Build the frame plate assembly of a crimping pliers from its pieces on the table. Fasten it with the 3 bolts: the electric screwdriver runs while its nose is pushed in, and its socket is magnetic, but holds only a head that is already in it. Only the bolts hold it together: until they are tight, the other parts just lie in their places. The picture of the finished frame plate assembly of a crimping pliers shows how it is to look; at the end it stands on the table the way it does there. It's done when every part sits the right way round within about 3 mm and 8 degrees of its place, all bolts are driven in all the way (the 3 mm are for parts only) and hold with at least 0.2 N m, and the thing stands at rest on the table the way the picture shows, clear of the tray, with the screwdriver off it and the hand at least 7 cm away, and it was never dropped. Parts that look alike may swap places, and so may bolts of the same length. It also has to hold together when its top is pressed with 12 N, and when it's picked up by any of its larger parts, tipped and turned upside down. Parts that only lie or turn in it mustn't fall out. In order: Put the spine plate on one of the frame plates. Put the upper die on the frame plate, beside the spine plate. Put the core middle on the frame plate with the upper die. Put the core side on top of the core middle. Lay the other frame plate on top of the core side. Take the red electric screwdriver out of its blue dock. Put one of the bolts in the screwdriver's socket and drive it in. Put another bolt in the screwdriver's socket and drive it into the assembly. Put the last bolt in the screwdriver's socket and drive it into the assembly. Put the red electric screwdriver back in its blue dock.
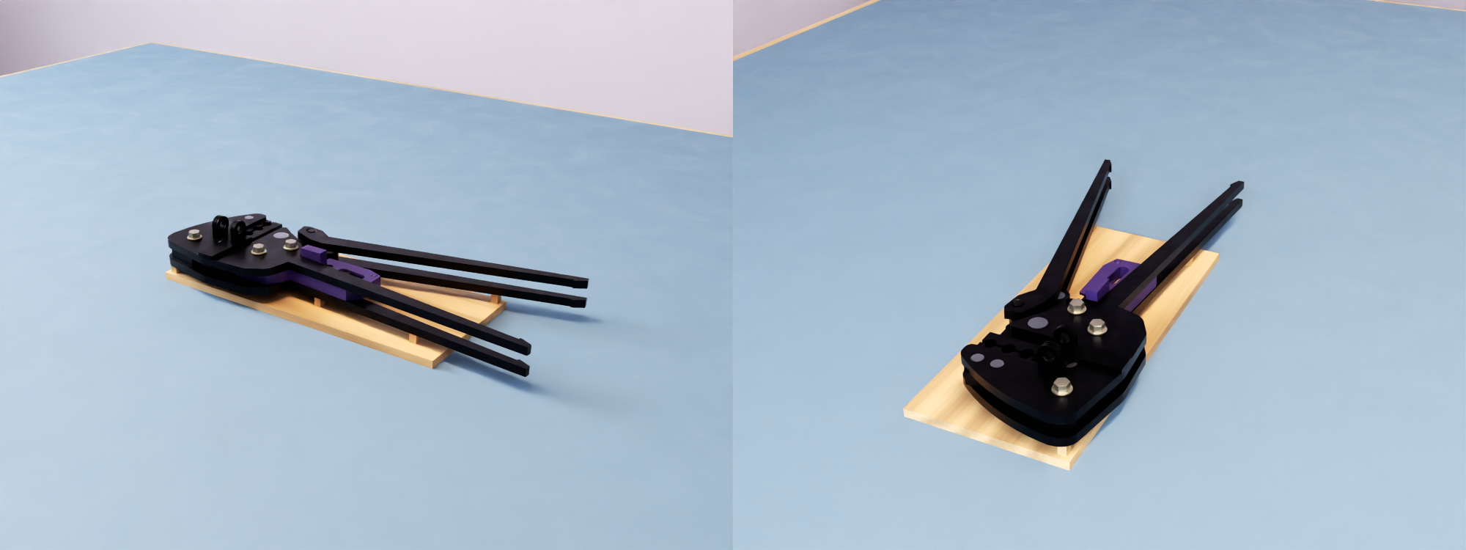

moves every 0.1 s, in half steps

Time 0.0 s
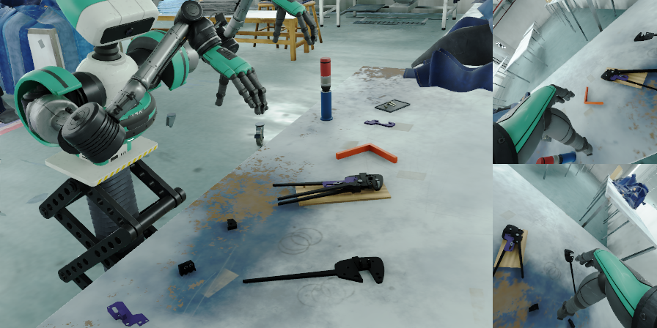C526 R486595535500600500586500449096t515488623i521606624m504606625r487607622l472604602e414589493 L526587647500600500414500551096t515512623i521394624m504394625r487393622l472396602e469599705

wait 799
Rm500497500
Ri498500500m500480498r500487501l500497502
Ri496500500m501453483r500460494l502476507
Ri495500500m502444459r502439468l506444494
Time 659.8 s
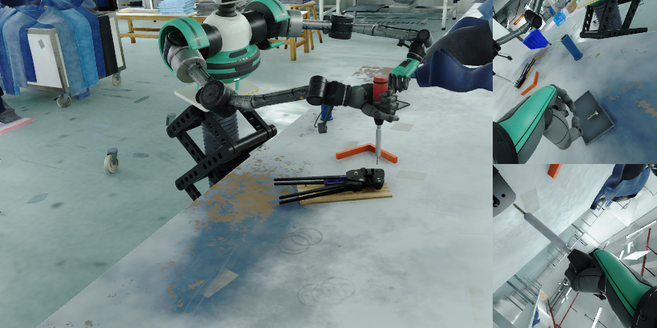C526 R587622569567510426571519567000t537565602i520534573m505532573r491528570l479527569e468623631 L629665727497600499587503550002t517466606i519440608m506457574r490460566l479461560e584607779

L500518502
hold
hold
hold
hold
hold
Ri502511479
hold
Rr498512480
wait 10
Rr499512480
hold
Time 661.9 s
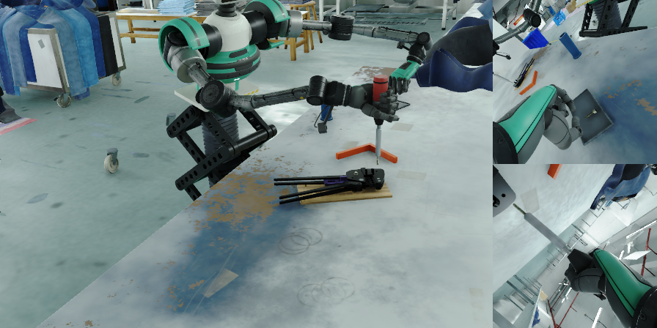C526 R587622569567510426571519567000t537565602i519534573m505532573r491528570l479527569e468623631 L629667727497600498587503550002t517466606i519440608m506457574r490460566l479461560e584608779

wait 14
Rr498512480
hold
hold
Rl498513479
hold
hold
hold
hold
hold
hold
Rr499512480
hold
hold
hold
hold
hold
hold
hold
Ri502511480
hold
hold
hold
hold
hold
hold
hold
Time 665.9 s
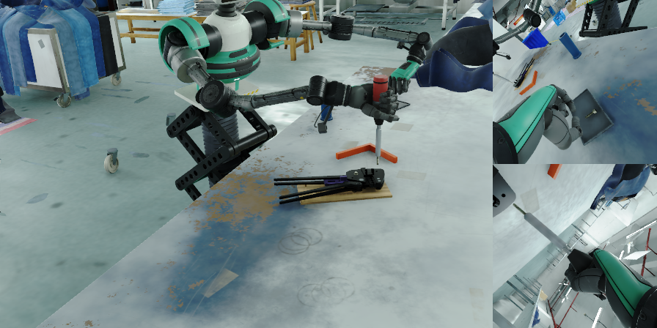C526 R587622569567510426571519567000t537565602i519534573m505532573r491528570l479527569e468623631 L629667727497600498587503550002t517466606i519440608m506457574r490460566l479461560e584608779

Rr498512480
hold
hold
hold
Rl499514479
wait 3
R498502500502500500500
R496510500502500498500l498513479
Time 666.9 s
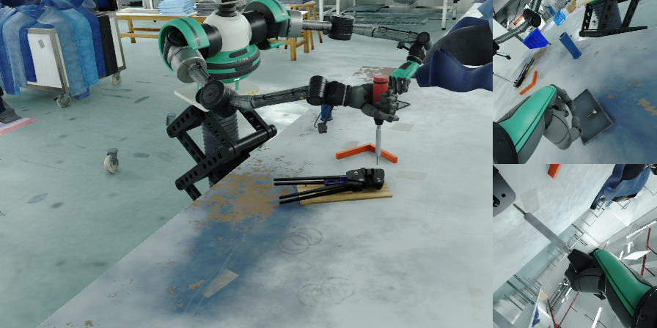C526 R586622569567510426571519568000t537565602i519534573m505532573r491528570l480527569e468623631 L629667727497600498587503550002t517466606i519440608m506457574r490460566l479461560e584608779

R494516501r499512480
R494516501502502500500
R496508500
hold
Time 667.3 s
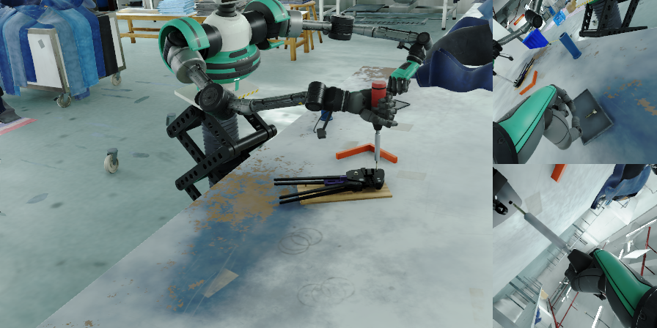C526 R586626569566510426572518567000t537565602i519534573m505532573r491528570l479527569e467625631 L629667727497600499587503550002t517466606i519440608m506457574r490460566l479461560e584608779

hold
hold
hold
hold
hold
hold
Ri502510479
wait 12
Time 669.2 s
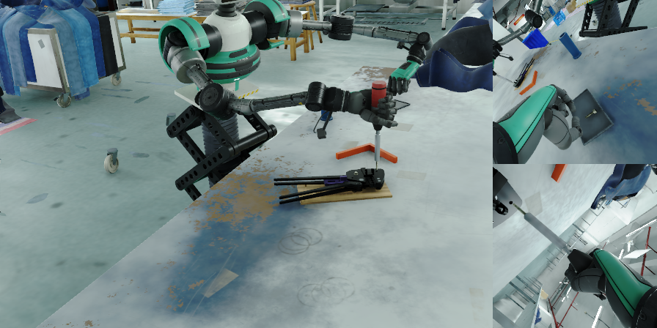C526 R586626569566510426572518567000t537565602i519534573m506533573r491528570l479527569e467625631 L629667727497600498587503550002t517466606i519440608m506457574r490460566l479461560e584608779

Rr498512480
hold
hold
Rm500510483
hold
hold
hold
Rl498513479
hold
hold
Rt497507497
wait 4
Rt496508495
hold
hold
Rt497508495
Rr499512481
hold
hold
Rt497508495
hold
Ri503510480
R500498502
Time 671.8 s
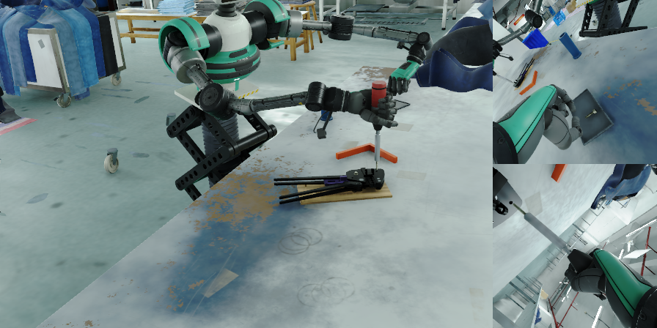C526 R586626569566510426572518567000t537565602i519534573m506533573r491528570l479527569e467625631 L629667727497600498587503550002t517466606i519440608m506457574r490460566l479461560e584608779

R500502502t497508494
R500506500
R498508500l499514479
R498508500
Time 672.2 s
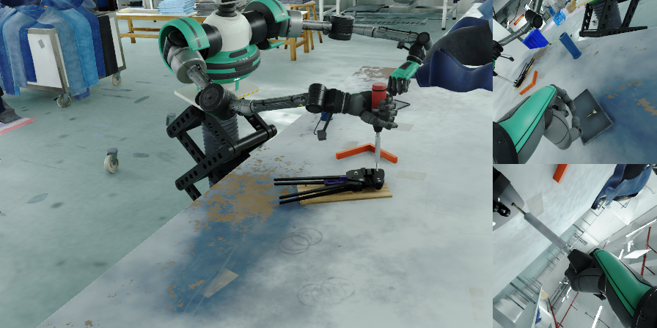C526 R586627569566510426572518567000t537566601i520534573m506533573r492528570l479527569e467625632 L629667727497600498587503550002t517466606i519440608m506457574r490460566l479461560e584608779

R498510500t497507496m499510482
R500496502
Rl498513479
R500498500
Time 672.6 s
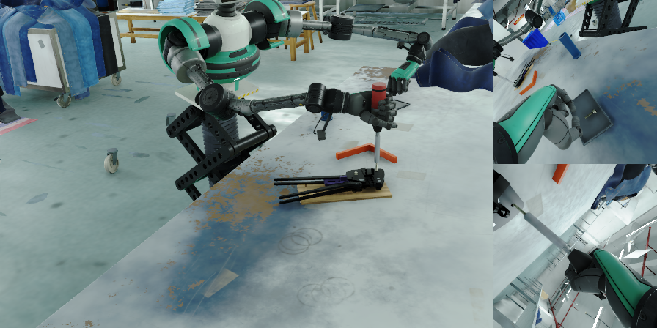C526 R586627569566510426572518567000t537566601i520534573m505532573r491528570l480527569e467625632 L629667727497600498587503550002t517466606i519440608m506457574r490460566l479461560e584608779

hold
Ri502510479r498512480
hold
Rt497507496
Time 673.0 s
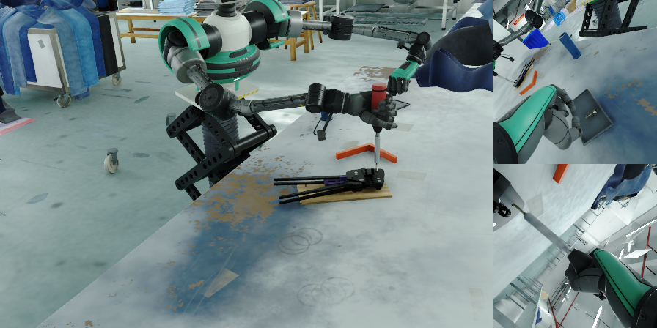C526 R586627569566510426572518567000t537566601i520534573m505532573r491528570l479527569e467625632 L629667727497600498587503550002t517466606i519440608m506457574r490460566l479461560e584608779

hold
hold
R498496500498498500500
R500496500m500510482r499512480
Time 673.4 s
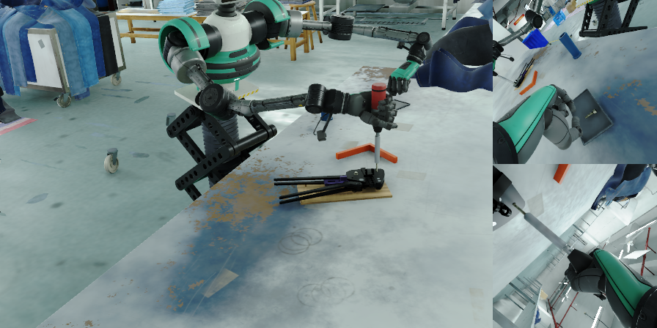C526 R586627568567509426572518567000t537565601i520534573m505532573r491528570l479527569e467626632 L629667727497600498587503550002t517466606i519440608m506457574r490460566l479461560e584608779

Rt497506497
R502498502
hold
R498498504
